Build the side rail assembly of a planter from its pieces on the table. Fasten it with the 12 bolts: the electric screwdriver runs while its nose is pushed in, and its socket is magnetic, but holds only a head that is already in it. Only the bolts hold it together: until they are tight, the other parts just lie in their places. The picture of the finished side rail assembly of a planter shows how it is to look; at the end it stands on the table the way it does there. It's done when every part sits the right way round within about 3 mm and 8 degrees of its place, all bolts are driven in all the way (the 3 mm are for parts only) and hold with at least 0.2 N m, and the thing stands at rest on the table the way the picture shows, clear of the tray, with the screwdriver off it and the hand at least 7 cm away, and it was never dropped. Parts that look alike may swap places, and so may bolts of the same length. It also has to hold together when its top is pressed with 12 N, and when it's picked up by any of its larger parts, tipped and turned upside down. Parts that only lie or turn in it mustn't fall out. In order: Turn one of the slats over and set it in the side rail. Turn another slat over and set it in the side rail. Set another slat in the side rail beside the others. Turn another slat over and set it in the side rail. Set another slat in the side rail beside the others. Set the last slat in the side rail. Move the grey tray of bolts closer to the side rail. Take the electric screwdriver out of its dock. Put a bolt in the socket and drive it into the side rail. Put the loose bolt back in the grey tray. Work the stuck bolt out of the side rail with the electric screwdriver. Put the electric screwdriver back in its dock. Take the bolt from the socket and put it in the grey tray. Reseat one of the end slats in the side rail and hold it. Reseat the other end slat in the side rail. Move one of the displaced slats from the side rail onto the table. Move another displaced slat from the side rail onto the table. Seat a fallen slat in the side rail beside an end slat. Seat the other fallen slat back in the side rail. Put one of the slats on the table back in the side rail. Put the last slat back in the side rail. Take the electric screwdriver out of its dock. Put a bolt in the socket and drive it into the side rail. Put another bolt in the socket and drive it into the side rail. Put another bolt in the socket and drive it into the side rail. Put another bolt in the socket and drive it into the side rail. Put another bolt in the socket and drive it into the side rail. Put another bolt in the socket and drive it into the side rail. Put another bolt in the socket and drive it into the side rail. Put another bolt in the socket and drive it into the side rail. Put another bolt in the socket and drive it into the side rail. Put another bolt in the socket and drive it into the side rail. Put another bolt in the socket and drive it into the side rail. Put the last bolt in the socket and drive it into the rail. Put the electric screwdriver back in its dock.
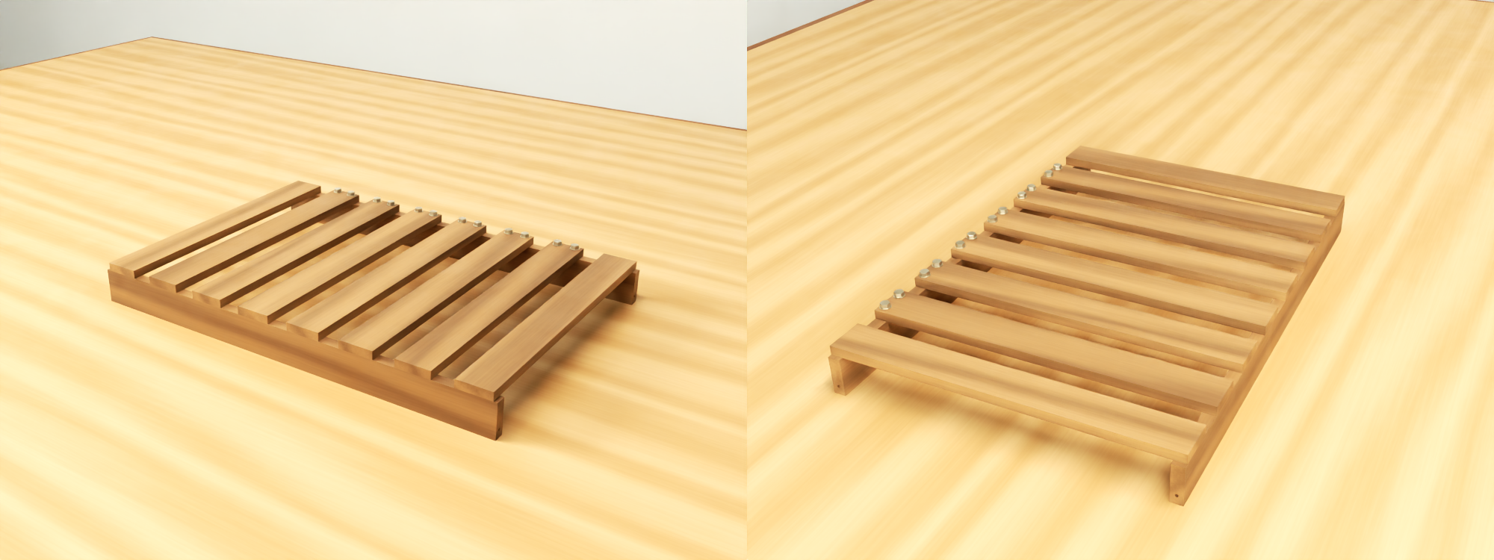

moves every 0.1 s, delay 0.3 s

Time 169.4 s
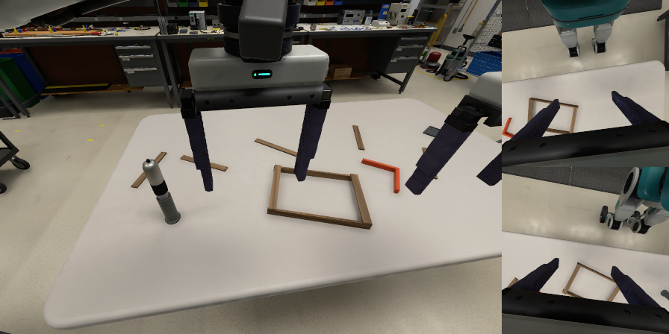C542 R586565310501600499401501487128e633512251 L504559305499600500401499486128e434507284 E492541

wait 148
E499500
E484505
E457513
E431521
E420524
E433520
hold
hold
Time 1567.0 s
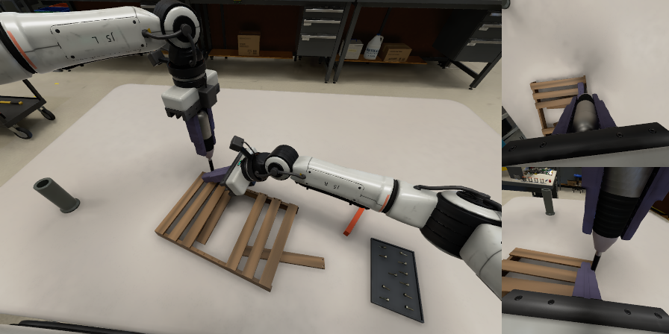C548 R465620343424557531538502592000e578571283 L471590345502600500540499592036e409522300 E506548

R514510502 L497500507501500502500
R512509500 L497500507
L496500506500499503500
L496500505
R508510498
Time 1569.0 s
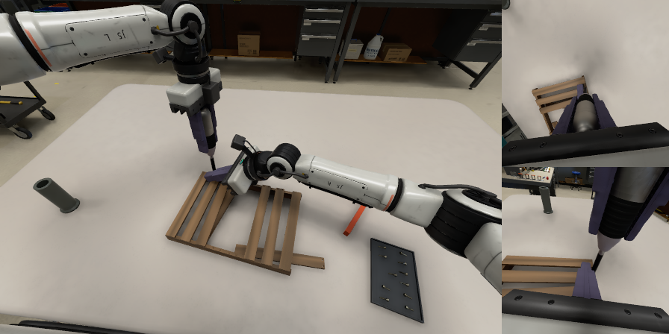C548 R467619344425558532540501592000e580570283 L472590347502600498539501592036e412522302 E506548

hold
hold
hold
hold
hold
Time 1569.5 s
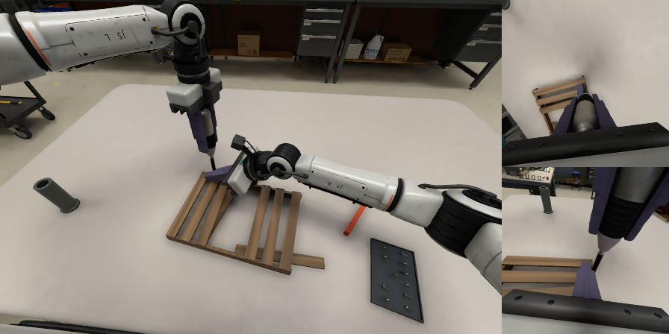C548 R467619344425558532540501592000e580570283 L472590347502600498539501592036e412522302 E506548

hold
hold
hold
hold
hold
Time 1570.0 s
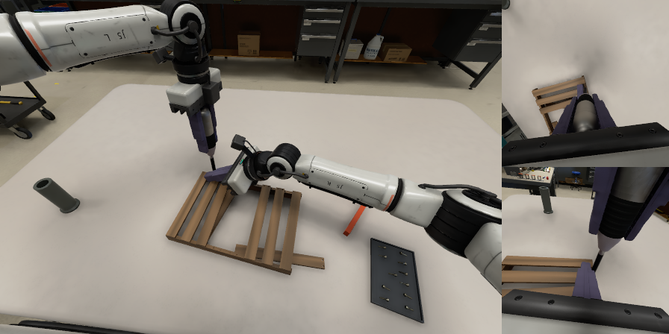C548 R467619344425558532540501592000e580570283 L472590347502600498539501592036e412522302 E506548

hold
hold
hold
hold
hold
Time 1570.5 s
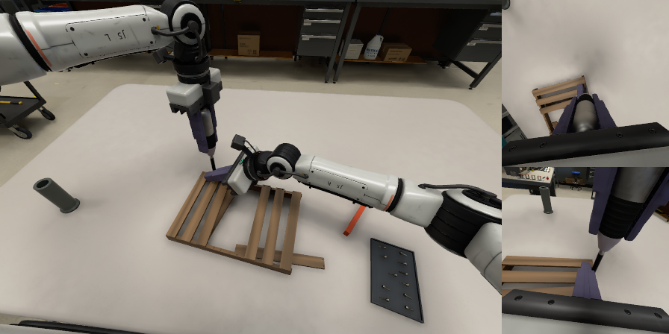C548 R467619344425558532540501592000e580570283 L472590347501600498539501592036e412522302 E506548

hold
hold
hold
hold
hold
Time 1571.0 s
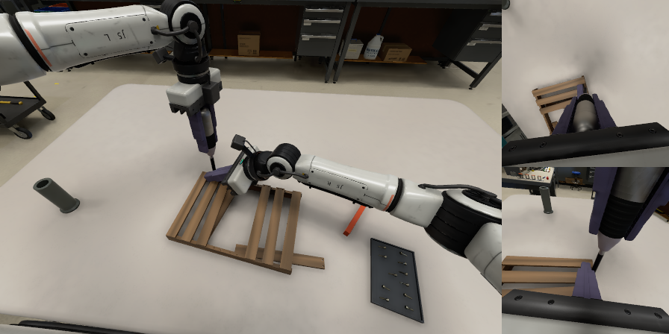C548 R467619344425558532540501592000e580570283 L472590347502600498539501592036e412522302 E506548

hold
hold
hold
hold
hold
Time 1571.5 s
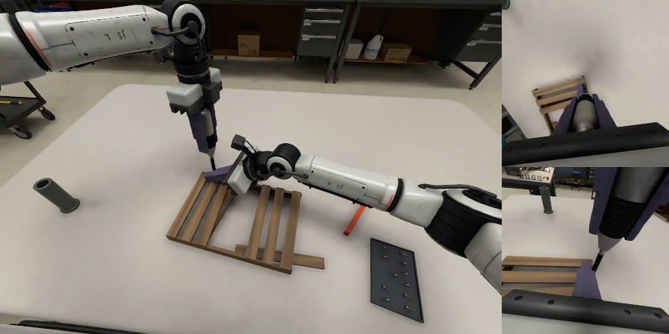C548 R467619344425558532540501592000e580570283 L472590347502600498539501592036e412522302 E506548

hold
hold
hold
hold
hold
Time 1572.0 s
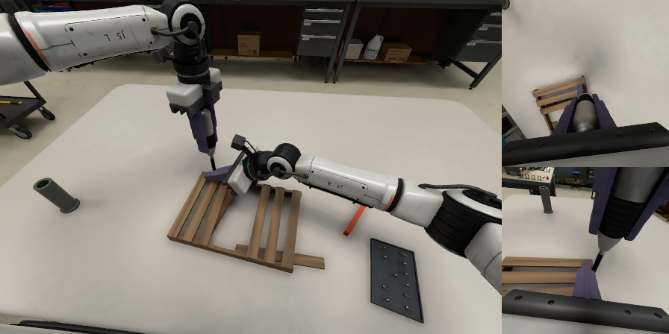C548 R467619344425558532540501592000e580570283 L472590347502600498539501592036e412522302 E506548

hold
hold
hold
hold
hold
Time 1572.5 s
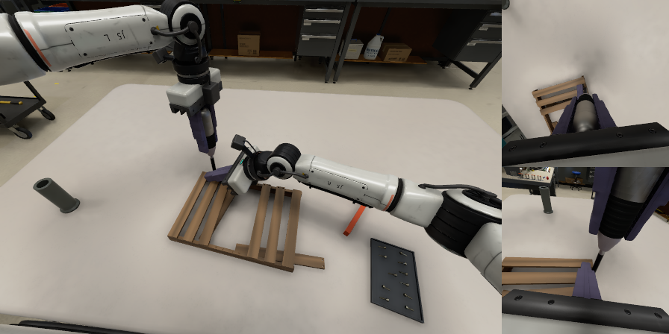C548 R467619344425558532540501592000e580570283 L472590347502600498539501592036e412522302 E506548

hold
hold
hold
hold
hold
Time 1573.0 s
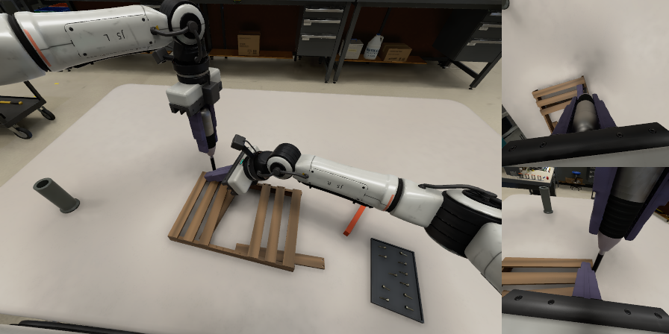C548 R467619344425558532540501592000e580570283 L472590348502600498539501592036e412522302 E506548

hold
hold
hold
hold
hold
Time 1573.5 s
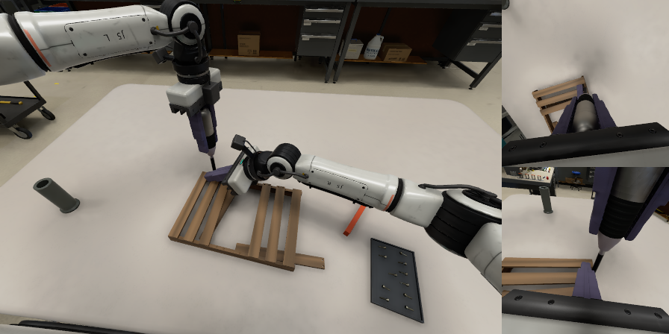C548 R467619344425558532540501592000e580570283 L472590348502600498539501592036e412522302 E506548

hold
hold
hold
hold
hold
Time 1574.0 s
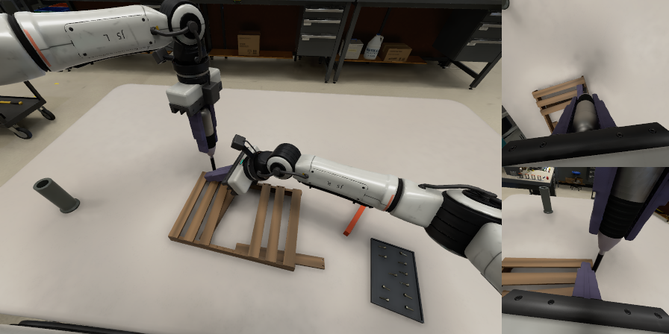C548 R467619344425558532540501592000e580570283 L472590348502600498539501592036e412522302 E506548

hold
hold
hold
hold
hold
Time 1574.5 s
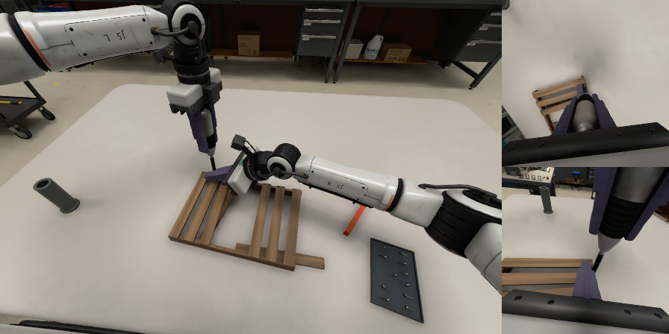C548 R467619344425558532540501592000e580570283 L472590348502600499539501592036e412522302 E506548

hold
hold
hold
hold
hold
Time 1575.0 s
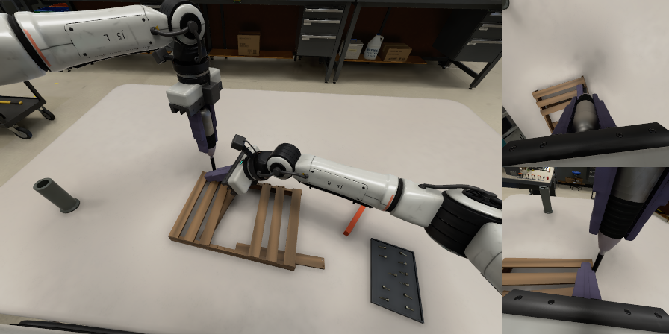C548 R467619344425558532540501592000e580570283 L472590348502600498539501592036e412522302 E506548

hold
hold
hold
hold
hold
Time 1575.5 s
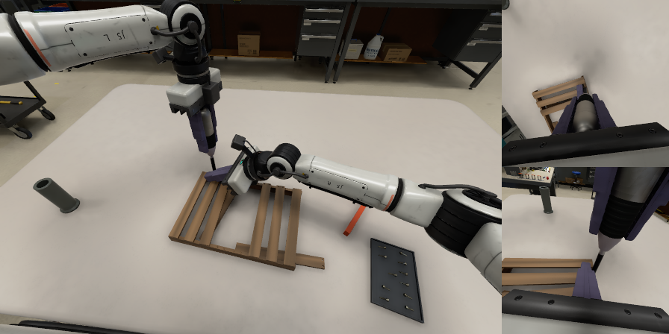C548 R467619344425558532540501592000e580570283 L472590348502600499539501592036e412522302 E506548

hold
hold
hold
hold
hold
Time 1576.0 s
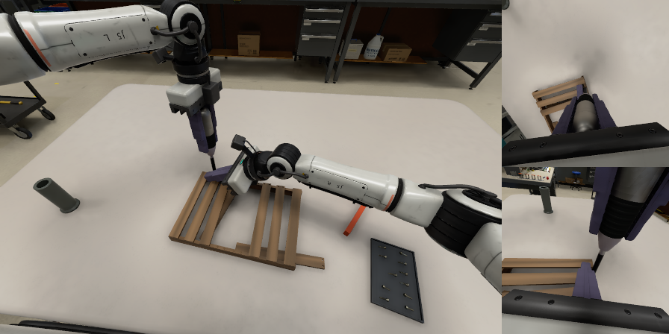C548 R467619344425558532540501592000e580570283 L472590348502600498539501592036e412522302 E506548

hold
hold
hold
hold
hold
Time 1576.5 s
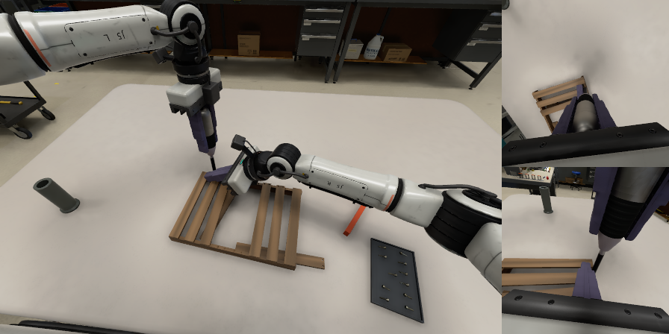C548 R467619344425558532540500592000e580570283 L472590348502600499539501592036e412522302 E506548

hold
hold
hold
hold
hold
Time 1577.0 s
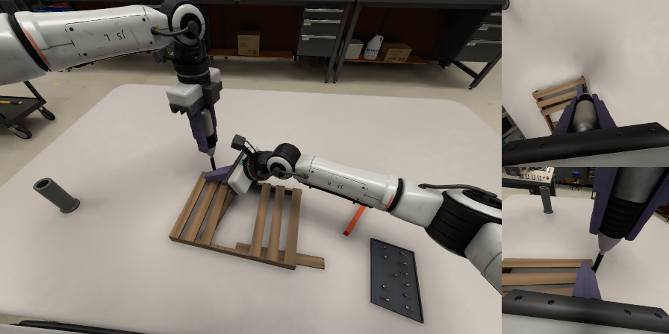C548 R467619344425558532540501592000e580570283 L472590348502600499539501592036e412522302 E506548

hold
hold
hold
hold
hold
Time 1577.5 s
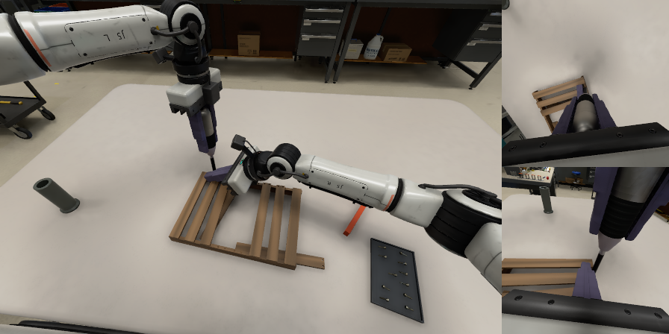C548 R467619344425558532540501592000e580570283 L472590348501600499539501592036e412522302 E506548

hold
hold
hold
hold
hold
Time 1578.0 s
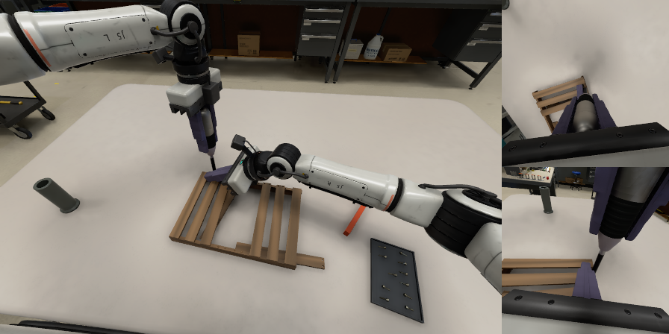C548 R467619344425558532540501592000e580570283 L472590348502600498539501592036e412522302 E506548

hold
hold
hold
hold
hold
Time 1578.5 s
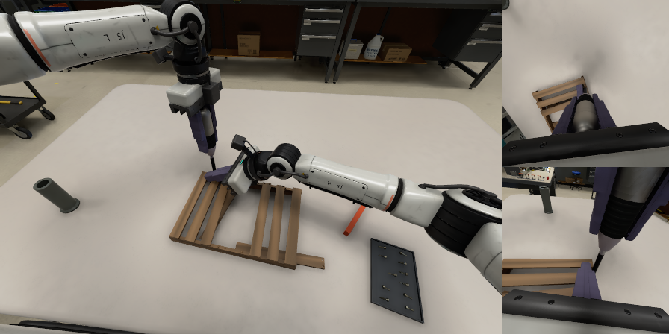C548 R467619344425558532540501592000e580570283 L472590348502600498539501592036e412522302 E506548

hold
hold
hold
hold
L494500501499500502500
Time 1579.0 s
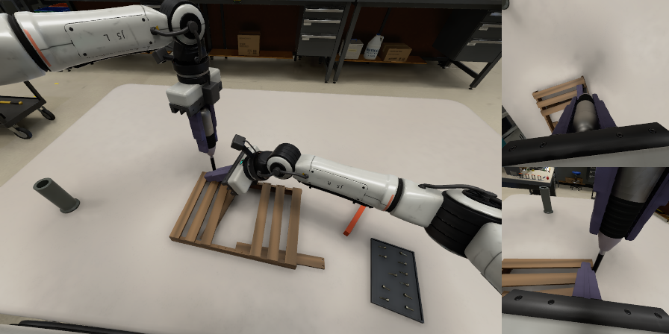C548 R467619344425558532540501592000e580570283 L472590348502600498539501592036e412522302 E506548

hold
hold
hold
hold
hold
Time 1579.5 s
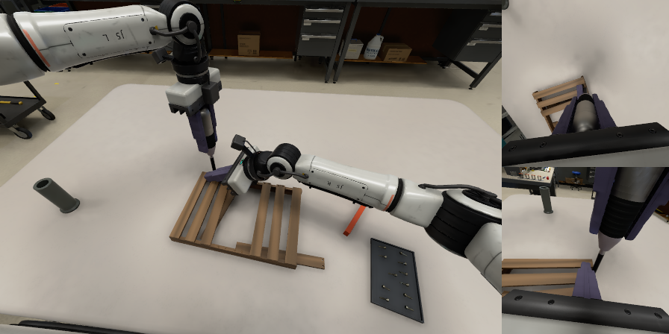C548 R467619344425558532540501592000e580570283 L472590348502600499539501592036e412522302 E506548

hold
hold
hold
hold
hold
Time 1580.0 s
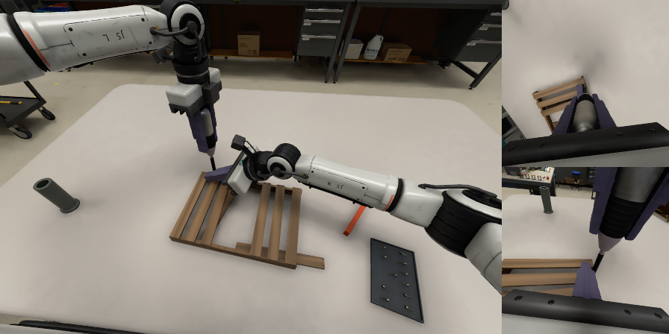C548 R467619344425558532540501592000e580570283 L472590348502600499539501592036e412522302 E506548

hold
hold
hold
hold
hold
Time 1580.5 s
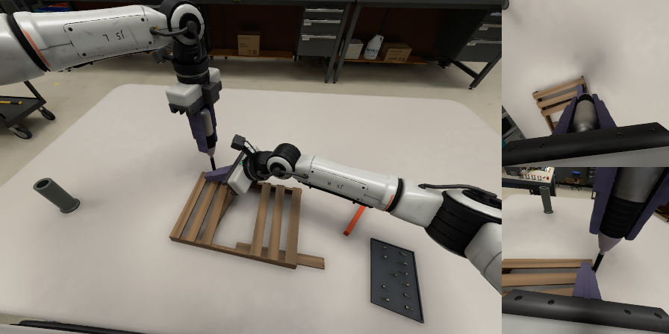C548 R467619344425558532540501592000e580570283 L472590348502600499539501592036e412522302 E506548

hold
hold
hold
hold
hold
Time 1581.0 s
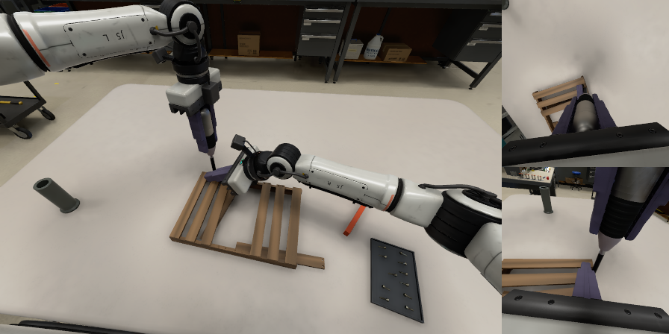C548 R467619344425558532540501592000e580570283 L472590348502600499539501592036e412522302 E506548

hold
hold
L495500501
hold
hold
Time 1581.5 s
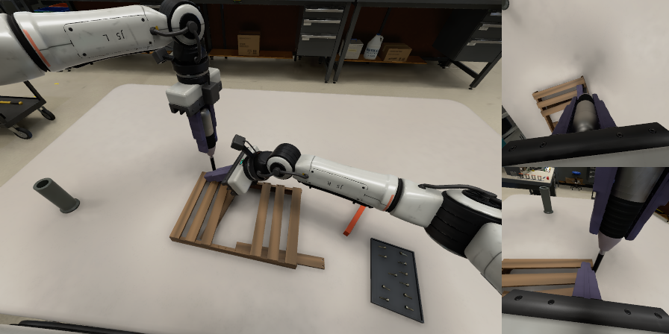C548 R467619344425558532539501592000e580570283 L472590348502600499539501592036e412522302 E506548

hold
hold
hold
hold
hold
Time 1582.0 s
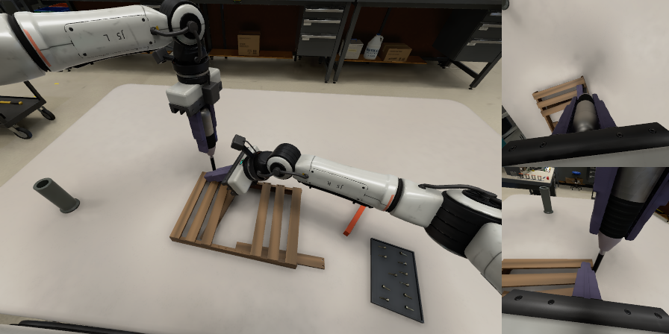C548 R467619344425558532539501592000e580570283 L472590348502600499539501592036e412522302 E506548

hold
hold
hold
hold
hold
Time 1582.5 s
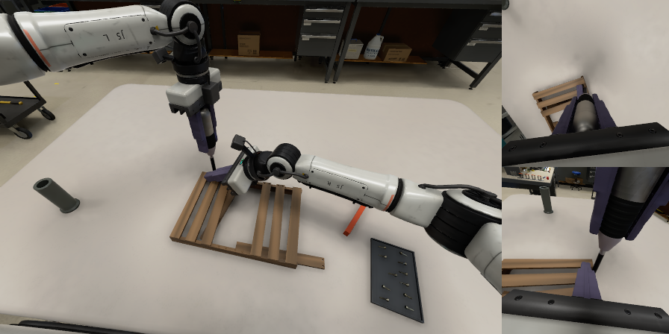C548 R467619344425558532540501592000e580570283 L472590348502600498539501592036e412522302 E506548

hold
hold
hold
hold
hold
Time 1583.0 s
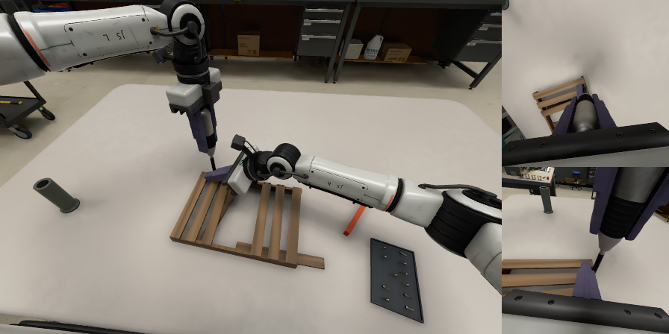C548 R467619344425558532540501592000e580570283 L472590348502600498539501592036e412522302 E506548

hold
hold
hold
hold
hold
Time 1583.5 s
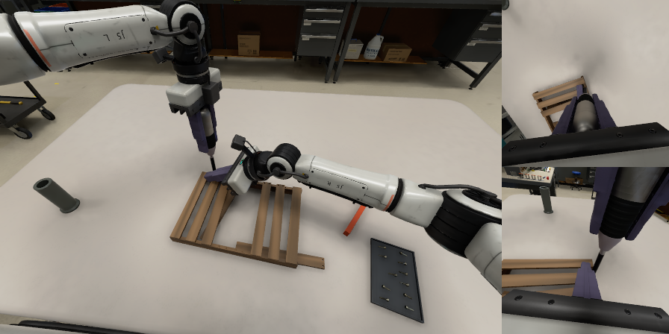C548 R467619344425558532539501592000e580570283 L472590348502600498539501592036e412522302 E506548

hold
hold
hold
hold
hold
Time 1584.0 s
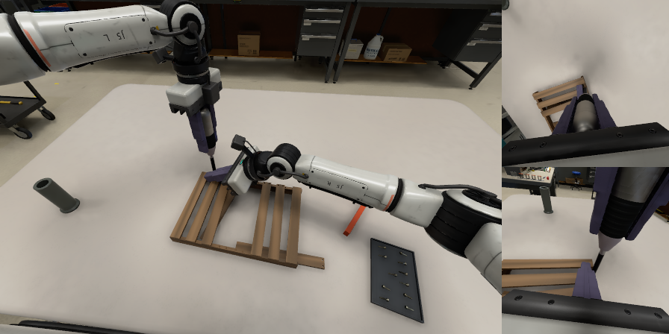C548 R467619344425558532539501592000e580570283 L472590348502600499539501592036e412522302 E506548

hold
hold
hold
hold
hold
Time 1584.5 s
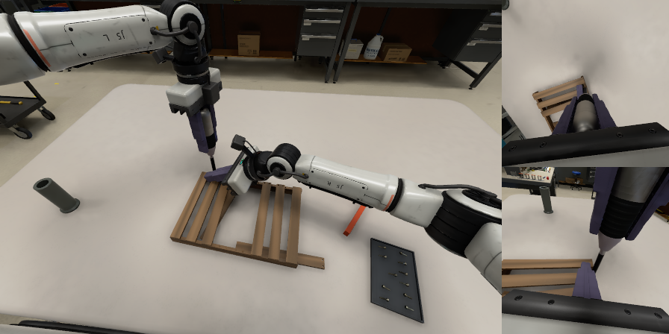C548 R467619344425558532539501592000e580570283 L472590348502600499539501592036e412522302 E506548

hold
hold
hold
hold
hold
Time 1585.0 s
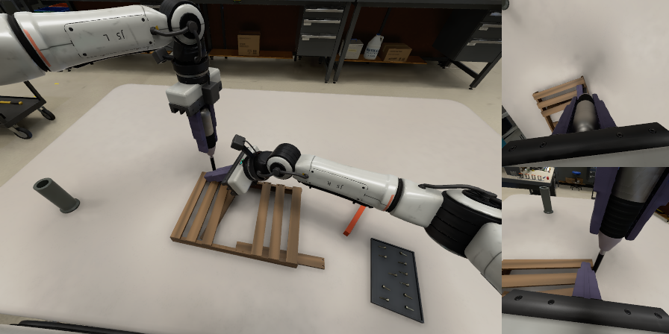C548 R467619344425558532539501592000e580570283 L472590348502600498539501592036e412522302 E506548

hold
hold
hold
hold
hold
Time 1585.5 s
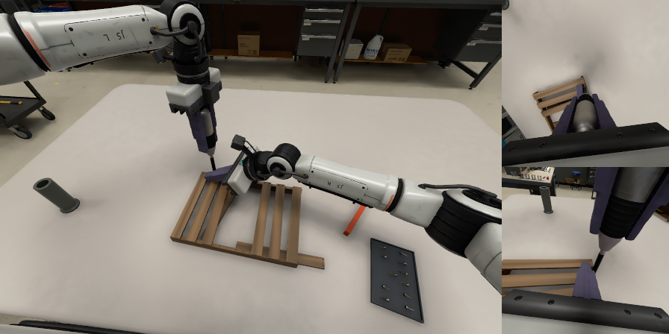C548 R467619344425558532539501592000e580570283 L472590348502600499539501592036e412522302 E506548

hold
hold
hold
hold
hold
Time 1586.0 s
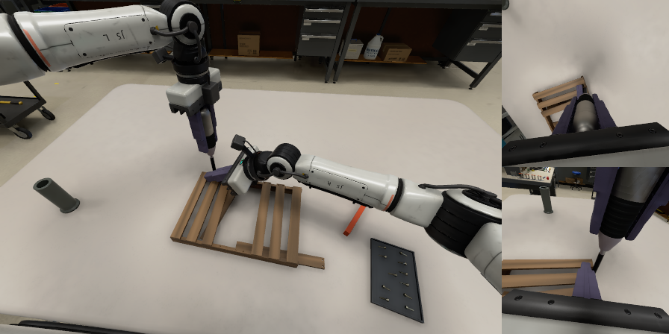C548 R467619344425558532539501592000e580570283 L472590348502600499539501592036e412522302 E506548

hold
hold
hold
hold
hold
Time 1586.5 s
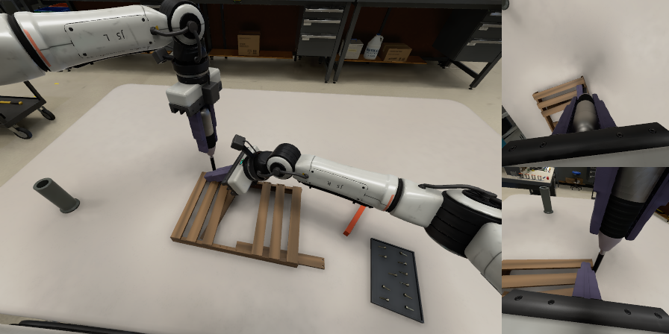C548 R467619344425558532539501592000e580570283 L472590348502600498539501592036e412522302 E506548

hold
hold
hold
hold
hold
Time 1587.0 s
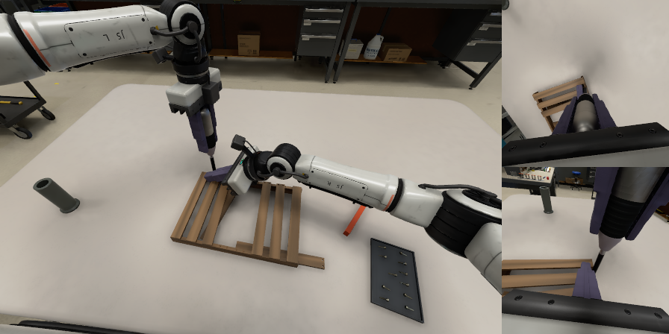C548 R467619344425558532539501592000e580570283 L472590348502600499539501592036e412522302 E506548

hold
hold
hold
hold
hold
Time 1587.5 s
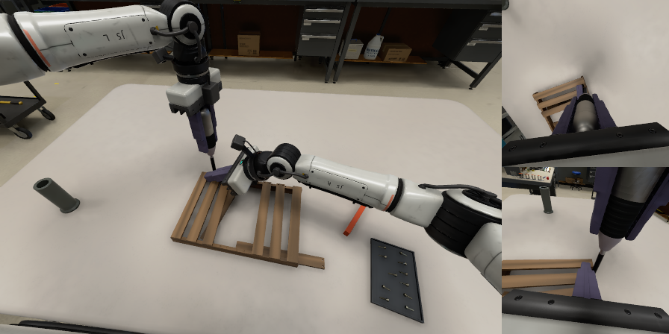C548 R467619344425558532539501592000e580570283 L472590348502600499539501592036e412522302 E506548

hold
hold
hold
hold
hold
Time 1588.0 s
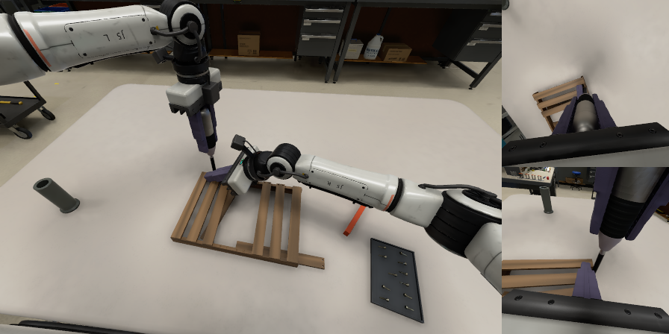C548 R467619344425558532539501592000e580570283 L472590348502600499539501592036e412522302 E506548

hold
hold
hold
hold
hold
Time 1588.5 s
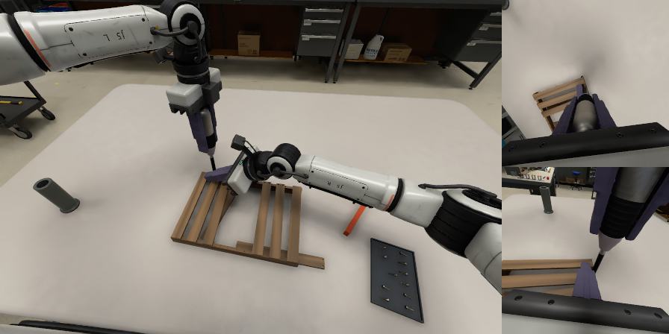C548 R467619344425558532539501592000e580570283 L472590348502600499539501592036e412522302 E506548

hold
hold
R505509499 L496500501
R504506500 L498501501
R503504500
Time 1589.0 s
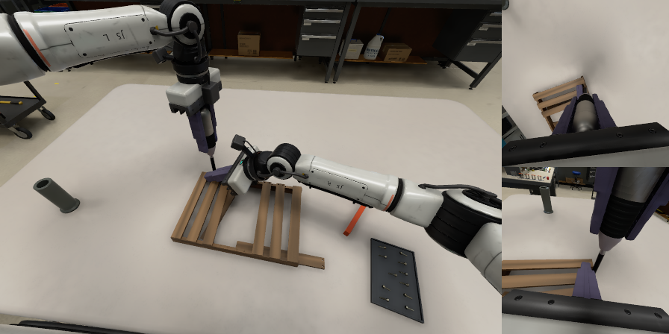C548 R467619344425558532539501592000e580570283 L472590348502600499539501592036e412522302 E506548

R501502500 L498500500
R501500500
R502498500
R503496499
R505493498
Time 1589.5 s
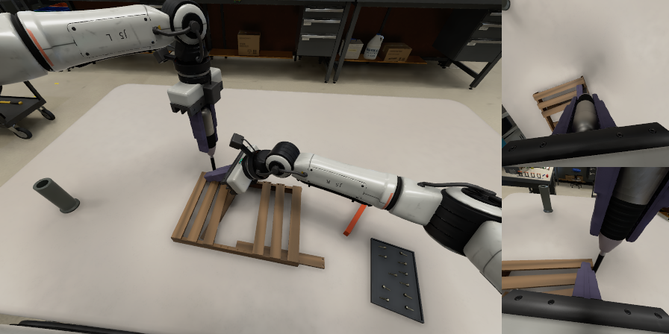C548 R467619344426560531540501592000e579569283 L472590348501600498539501592036e413522302 E506548

R509491496
R514489494
R519488491
R524488488
R525489487
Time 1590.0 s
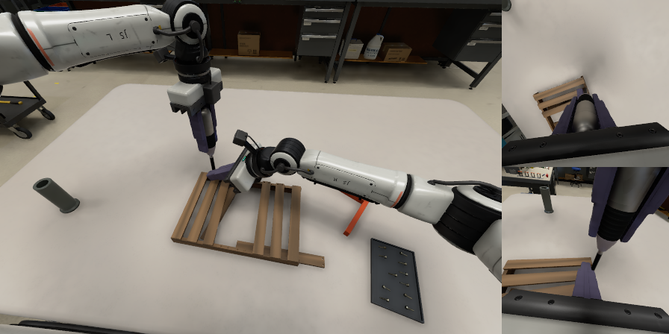C548 R470616342427561531540501592000e582568283 L472590348500600498539502592036e413522302 E506548

R523490487
R518492489
R512494492
R506497496
hold
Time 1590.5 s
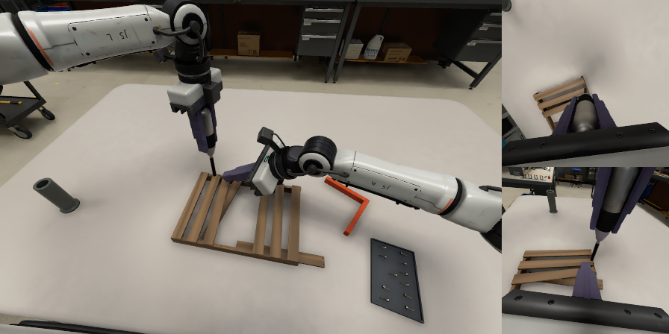C548 R483610336427560532540501592000e595565278 L471591348500600498539502592036e413522302 E506548

R500500499
hold
hold
hold
hold
